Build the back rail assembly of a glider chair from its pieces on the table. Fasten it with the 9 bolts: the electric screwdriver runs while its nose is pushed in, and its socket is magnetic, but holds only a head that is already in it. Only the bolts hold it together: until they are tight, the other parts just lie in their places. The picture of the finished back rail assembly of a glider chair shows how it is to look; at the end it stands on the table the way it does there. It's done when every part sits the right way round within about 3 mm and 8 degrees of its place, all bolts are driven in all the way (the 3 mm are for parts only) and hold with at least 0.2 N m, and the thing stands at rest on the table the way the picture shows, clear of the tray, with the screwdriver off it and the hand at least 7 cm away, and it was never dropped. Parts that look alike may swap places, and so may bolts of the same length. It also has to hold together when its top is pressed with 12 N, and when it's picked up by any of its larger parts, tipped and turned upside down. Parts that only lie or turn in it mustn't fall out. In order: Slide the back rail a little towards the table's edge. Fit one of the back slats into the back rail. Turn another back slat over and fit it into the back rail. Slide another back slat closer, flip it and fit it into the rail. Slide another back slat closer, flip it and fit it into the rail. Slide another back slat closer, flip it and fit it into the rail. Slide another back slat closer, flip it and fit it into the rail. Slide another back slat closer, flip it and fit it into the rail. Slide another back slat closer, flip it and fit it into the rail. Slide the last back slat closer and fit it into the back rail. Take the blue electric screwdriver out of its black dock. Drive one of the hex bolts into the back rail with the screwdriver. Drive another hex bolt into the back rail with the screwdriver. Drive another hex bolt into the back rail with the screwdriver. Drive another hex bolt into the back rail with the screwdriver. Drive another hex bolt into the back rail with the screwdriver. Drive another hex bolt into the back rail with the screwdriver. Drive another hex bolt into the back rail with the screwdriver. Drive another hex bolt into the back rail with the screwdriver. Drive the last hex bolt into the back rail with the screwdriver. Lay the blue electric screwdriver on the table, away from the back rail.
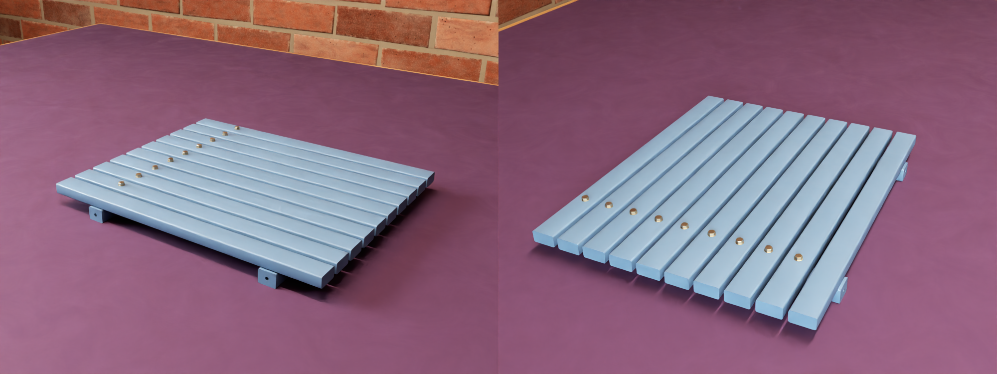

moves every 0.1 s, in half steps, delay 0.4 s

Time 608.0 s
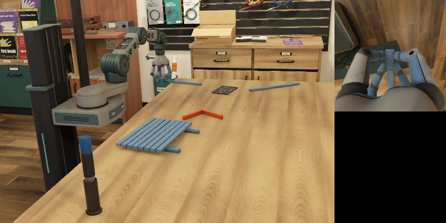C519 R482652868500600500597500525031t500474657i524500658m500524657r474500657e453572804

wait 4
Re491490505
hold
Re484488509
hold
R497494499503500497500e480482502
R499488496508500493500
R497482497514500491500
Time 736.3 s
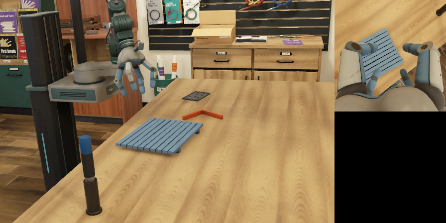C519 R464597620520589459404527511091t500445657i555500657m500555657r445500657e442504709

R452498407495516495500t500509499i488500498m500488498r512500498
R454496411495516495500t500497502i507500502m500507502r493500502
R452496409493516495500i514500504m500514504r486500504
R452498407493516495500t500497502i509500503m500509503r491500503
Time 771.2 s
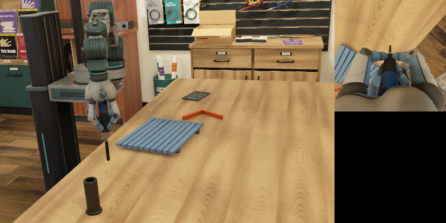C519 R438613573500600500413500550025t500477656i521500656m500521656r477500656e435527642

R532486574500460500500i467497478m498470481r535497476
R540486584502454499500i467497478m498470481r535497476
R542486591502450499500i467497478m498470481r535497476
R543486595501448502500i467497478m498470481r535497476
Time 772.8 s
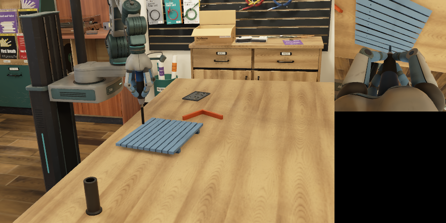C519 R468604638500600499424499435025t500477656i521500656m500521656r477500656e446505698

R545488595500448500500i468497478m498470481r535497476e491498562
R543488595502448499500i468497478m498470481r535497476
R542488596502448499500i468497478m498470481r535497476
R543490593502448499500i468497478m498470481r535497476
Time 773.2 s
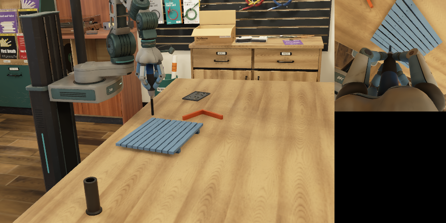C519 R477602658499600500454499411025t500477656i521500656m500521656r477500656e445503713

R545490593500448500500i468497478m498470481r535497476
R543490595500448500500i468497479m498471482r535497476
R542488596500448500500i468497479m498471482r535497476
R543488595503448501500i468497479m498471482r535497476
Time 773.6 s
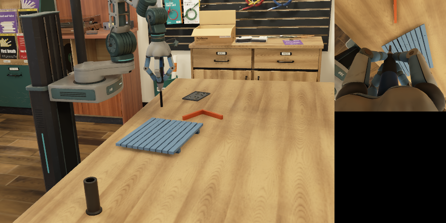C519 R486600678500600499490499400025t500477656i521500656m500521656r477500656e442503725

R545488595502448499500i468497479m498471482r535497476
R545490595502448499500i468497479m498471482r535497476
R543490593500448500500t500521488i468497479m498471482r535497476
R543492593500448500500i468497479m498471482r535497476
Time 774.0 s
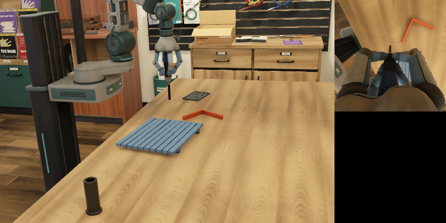C519 R495598698500600499528499404025t500477656i521500656m500521656r477500656e439503732

R543492595502448499500i468497479m498471482r535497476
R543492595502448499500i468497479m498471482r535497476
R543492595502448499500i468497479m498470482r535497476
R544492597502448499500i468497479m498470482r535497476
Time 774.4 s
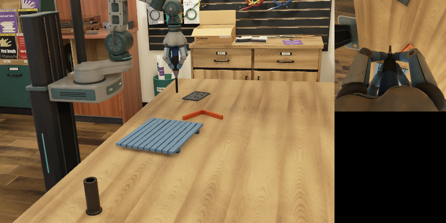C519 R505597718499600499562500422025t500477656i521500656m500521656r477500656e441503735

R543490595502450499500i468497479m498471482r535497476
R543490593501450497500i468497479m498471482r535497476
R543492587501450497500i468497479m498471482r535497476e539516536
R539494580500454500500i468497479m498471482r535497476
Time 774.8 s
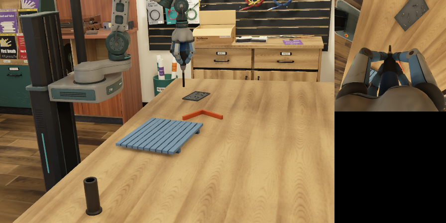C519 R514595738499600499587500451025t500477655i521500656m500521656r477500656e447504739

R534494571500462500500i468497479m498471482r535497476
R527496557501468497500i468497479m498471482r535497476
R521496546501474497500i468497479m498471482r535497476
R516496535502480499500i468497479m498471482r535497476
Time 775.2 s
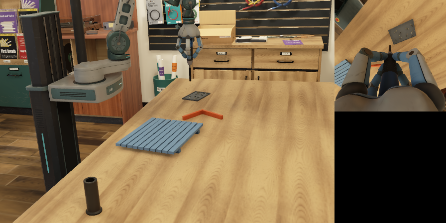C519 R523594758500600500599500486025t500477655i521500656m500521656r477500656e456507745

R513498527502486499500i468497479m498471482r535497476
R508498518500490500500i468497479m498471482r535497476
R506496513500492500500i468497479m498471482r535497476
R503496510i468497479m498471482r535497476
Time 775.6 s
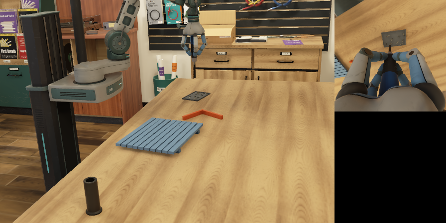C519 R529593771500600499599500511025t500477655i521500656m500521656r477500656e463510751

R503498503501498497500i468497479m498471482r535497476
R501498502t500521489i468497479m498471482r535497476
Ri468496479m498471482r535497476
Ri468496479m498471482r535497476
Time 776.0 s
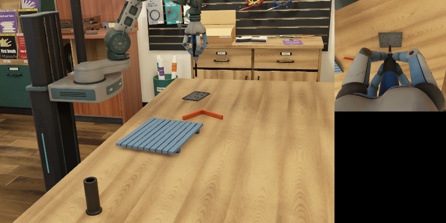C519 R532593776500600499598500520025t500477655i521500656m500521656r477500656e465512753

Ri468496479m498471482r535497476
Ri468496479m498471482r536497476
Ri468496479m498471482r536497476
Ri468496479m498471482r536497476
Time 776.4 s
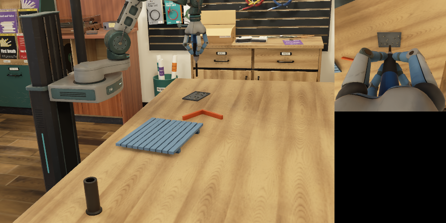C519 R532593777501600500598499520025t500477655i521500656m500521656r477500656e465512753

Ri468496479m498471482r536497476
Ri468496479m498471482r536497476
Ri468496479m498471482r536497476
Ri468496479m498471482r536497476
Ri468496479m498471482r536497476
Ri468496479m498471482r536497476
Ri468496479m498471482r536497476
Ri468496479m498471482r536497476
Ri468496479m498471482r536497476
Ri468496479m498471482r536497476
Ri468496479m498471482r536497475
Ri468496479m498471482r536497475
Ri468496479m498471482r536496475
Ri468496479m498471482r536496475
Ri468496479m498471482r536496475
Ri468496479m497471482r536496475
Ri468496479m497471482r536496475
Ri468496479m497471482r536496475
Ri468496479m497471482r536496475
Ri468496479m497471482r536496475
Ri468496479m497471482r536496475
Ri468496479m497471482r536496475
Ri468496479m497471482r536496475
Ri468496479m497471482r536496475
Ri468496479m497471482r536496475
Ri468496479m497471482r536496475
Ri468496479m497471482r536496475
Ri468496479m497471482r536496475
R500496500500506500500i468496479m497471482r536496475
R501496502501512502500i468496479m497471482r536496475
R499498504501522502500i468496479m497471482r536496475
R500500506500530500500i468496479m497471482r536496475
R498500507499538498500i468496479m497471482r536496475
R499500509500546500500i468496478m497471482r536496475
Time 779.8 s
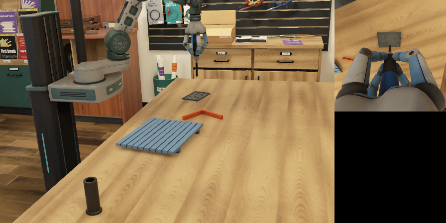C519 R532593777501600500598499518025t500477655i521500656m500521656r477500656e465512753

R499504511500556500500i468496478m497471482r536496475
R500508513500562500500i468496479m497471482r536496475
R498512513500564500500i468496479m497471482r536496475
R498514513500564500500i468496479m497471482r536496475
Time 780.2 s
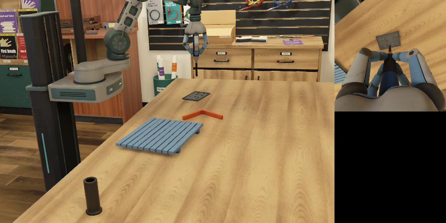C519 R532593778500600500600500494025t500477655i521500656m500521656r477500656e465513754

R498516513500566500500i468496478m497471482r536496475
R498518513500568500500i468496478m497471482r536496475
R498518513502568499500i468496478m497471482r536496475
R498520513502566499500i468496479m497471482r536496475
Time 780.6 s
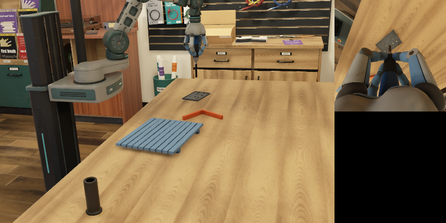C519 R532596781500600500587500451025t500477655i521500656m500521656r477500656e466514757

R496522514500566500500i468496479m497471482r536496475
R496524514500566500500i468496479m497471482r536496475
R498526513500564500500i468496479m497471482r536496475
R498526513500562500500i468496479m497471482r536496475
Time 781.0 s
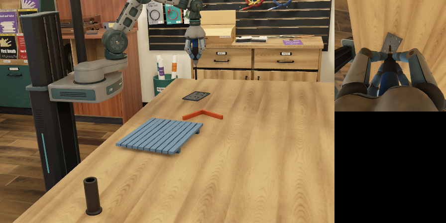C519 R532600784500600500553500416025t500477655i521500656m500521656r477500656e466515759

R497524511499556498500i468496479m497471482r536496475
R497520509499548498500i468496479m497471482r536496475
R497518509500538500500i468496479m497471482r536496475
R498516507500532500500i468496479m497471482r536496475
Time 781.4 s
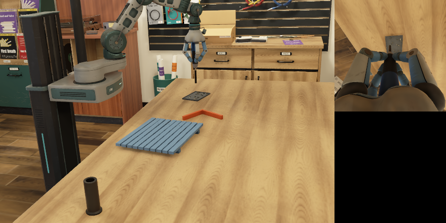C519 R531606787499600500509500400025t500477655i521500656m500521656r477500656e467517762

R500512506500524500500i468496479m497471482r536496475
R499508504500518500500i468496479m497471482r536496475
R499506503500514500500i468496479m497471482r536496475
R500506500500510500500i468496479m497471482r536496475
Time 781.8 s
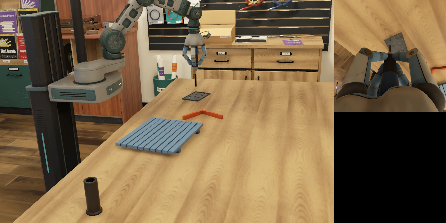C519 R531611789500600500476500403025t500477655i521500656m500521656r477500656e468519765

R500502500500506500500i468496479m497471482r536496475
R500500500502504499500i468496479m497471482r536496475
Ri468496479m497471482r536496475
Ri468496479m497471482r536496475
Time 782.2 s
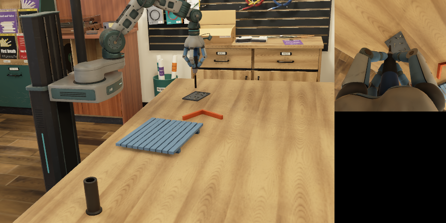C519 R531613790500600500463499407025t500477655i521500656m500521656r477500656e468521766

Ri468496479m497471482r536496475
Ri468496479m497471482r536496475
Ri468496479m497471482r536496475
Ri468496479m497471482r536496475
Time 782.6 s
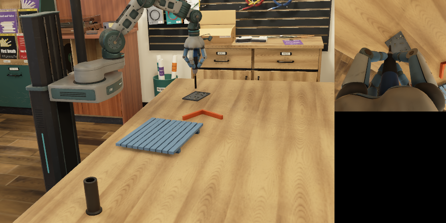C519 R531614790500600500461500408025t500477655i521500656m500521656r477500656e468521766

Ri468496479m497471482r536496475
Ri468496479m497471482r536496475
Ri468496479m497471482r536496475
Ri468496479m497471482r536496475
Ri468496479m497471482r536496475
Ri468496478m497471482r536496474
Ri468496478m497471482r536496474
Rt499520490i468496479m497471482r536496475
Ri468496478m497471482r535496476
Ri468496478m497471482r535496476
Ri468496478m497471482r535496475
Ri468496478m497471482r536496475
Ri468496478m497471482r535496475
Ri468496478m497471482r535496476
Ri468496478m497471482r535496476
Ri468496478m497471482r535496475
Ri468496478m497471482r536496475
Ri468496478m497471482r535496475
Ri468496478m497471482r535496475
Ri468496478m497471482r535496476
Ri468496478m497471482r535496475
Ri468496478m497471482r535496475
Ri468496478m497471482r535496475
Ri468496478m497471482r535496475
Ri468496478m497471482r535496475
Ri468496478m497471482r535496475
Ri468496478m497471482r535496475
R500500500i468496478m497471482r535496475
R503506501i468496478m497471482r535496475
R508510504i468496478m497471482r535496475
R509512503i468496478m497471482r535496475
R507510502498500501500i468496478m497471482r535496475e506514511
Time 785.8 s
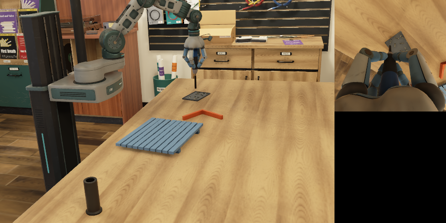C519 R531614790500600500461500408025t500477656i521500656m500521656r477500656e468521766

R505508503i468496478m497471482r535496475
R503504503i468496478m497471482r535496475
R502504499i468496478m497471482r535496475
Ri468496478m497471482r535496475
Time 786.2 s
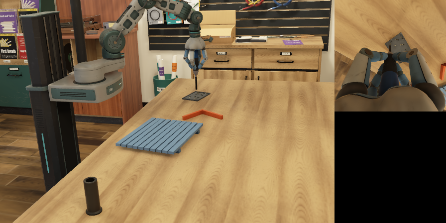C519 R532616791500600500461500408025t500477656i521500656m500521656r477500656e470522766

R500500500i468496478m497471482r535496475
Ri468496478m497471482r535496475
Ri468496478m497471482r535496476
R500496500i468496478m497471482r535496476
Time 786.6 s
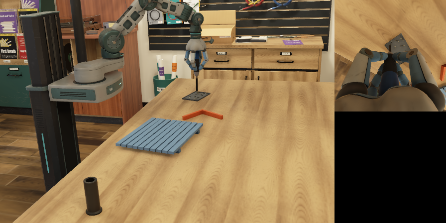C519 R533618791499600499461499408025t500477656i521500656m500521656r477500656e471524768

Ri468495478m497471482r535496475
Ri468495478m497471482r535496475
Ri468495478m497471482r535496475
R500500500i468495478m497471482r535496476
Ri468495478m497471482r535496476
R500502500i468495478m497471482r535496475
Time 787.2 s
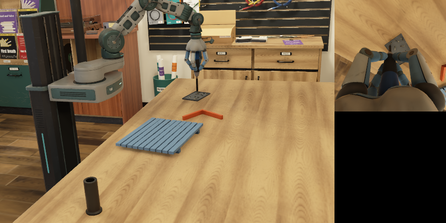C519 R533618791499600499461499408025t500477656i521500656m500521656r477500656e471524768

Ri468495478m497471482r535496475
R497500499i468495478m497471482r535496475
R497500499i468495478m497472482r535496476
R499500498i468495478m497472482r535496476
R500500500i468495478m497472482r535496475
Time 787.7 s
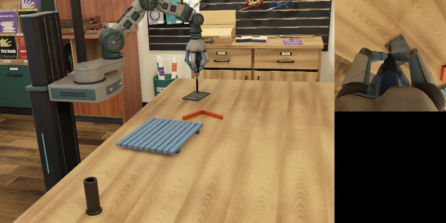C519 R533619791499600499461499408025t500477656i521500656m500521656r477500656e471525768

R500500500i468495478m497472482r535496475
R500500500i468495479m497472483r535495476
R499500498i468495478m497472483r535495476
R499500498i468495478m497472482r535495476
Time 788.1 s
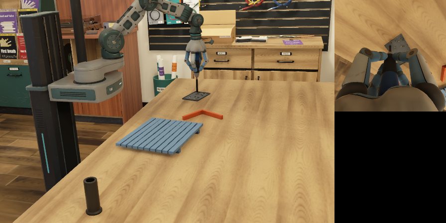C519 R533619791499600499461499408025t500477656i521500656m500521656r477500656e471525768

R500502500i468495478m497472482r535495476
R500498500i468495478m497472482r535495476
Ri468495478m497472482r535495476
Ri468495478m497472483r535495476
Ri468495478m497472483r535495476
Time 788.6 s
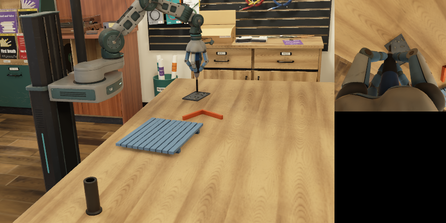C519 R533619791500600500461499408025t500477656i521500656m500521656r477500656e471525768

Ri468495478m497472483r535495476
Rt499521489i468495478m497472483r535495476
Ri468495478m497472483r535495476
R497498499499486498500i468495478m497472483r535495476
R496500499501466497500i468495478m497472483r535495476
R493500498502450499500i468495478m497472483r535495476
R493500498500440500500i468495478m497472483r535495476
R493500498500432500500i468495478m497472483r535495476
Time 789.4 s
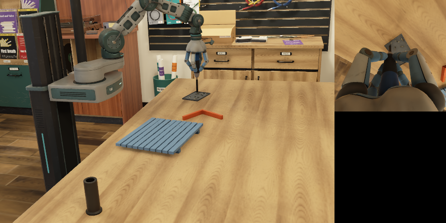C519 R533619791499600499461499408025t500477656i521500656m500521656r477500656e471525768

R492500496500428500500i468495478m497472483r535495476
R492500496500426500500i468495478m497472483r535495476
R493500498500426500500i468495479m497472483r535495476
R493500498498428501500i468495479m497472483r535495476
